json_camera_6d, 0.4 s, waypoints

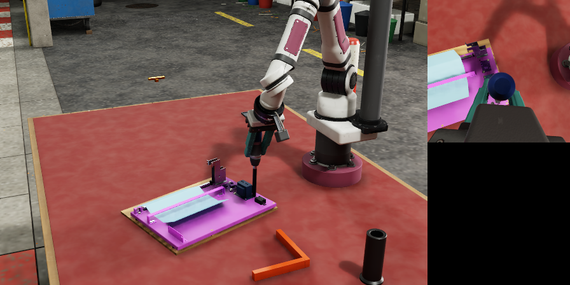R 105 21 1363, -13 64 76, 96 -11 26, 30. Camera 1456, -2 -92 -38
{"arm": {"position": [0.105, 0.021, 1.363], "rotation": [-0.250, -0.764, 0.595, 0.959, -0.112, 0.260], "gripper": 0.030}}

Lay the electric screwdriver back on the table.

{"arm": {"position": [0.104, 0.018, 1.362], "rotation": [-0.286, -0.753, 0.592, 0.947, -0.127, 0.296], "gripper": 0.000}}
